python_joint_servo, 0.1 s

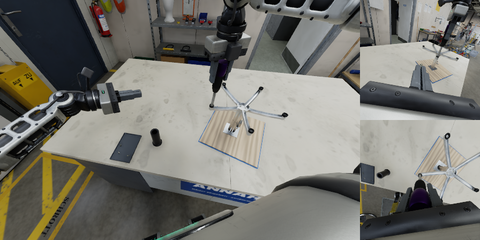R joints 112 55 -103 102 -77 93 46, 441 -265 332, 1 -1 -100, 0 -100 1, 37. L joints 52 36 -60 85 -49 41 -74, 519 6 271, 17 -97 -19, -99 -17 0, 2. Torso joints 462. Base. Head -18 50. Camera 112 -23 571, 61 -20 -77, -31 -95 0
right.servo_j([1.958, 0.957, -1.801, 1.773, -1.348, 1.617, 0.794])
right.gripper.move(0.037)
left.servo_j([0.912, 0.625, -1.056, 1.481, -0.853, 0.720, -1.299])
left.gripper.move(0.002)
torso.move(0.462)
base.move(0.000, 0.000, 0.000)
head.move(-0.313, 0.873)

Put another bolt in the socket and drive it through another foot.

right.servo_j([1.946, 0.961, -1.806, 1.773, -1.350, 1.602, 0.792])
right.gripper.move(0.027)
left.servo_j([0.913, 0.623, -1.056, 1.478, -0.853, 0.721, -1.298])
left.gripper.move(0.000)
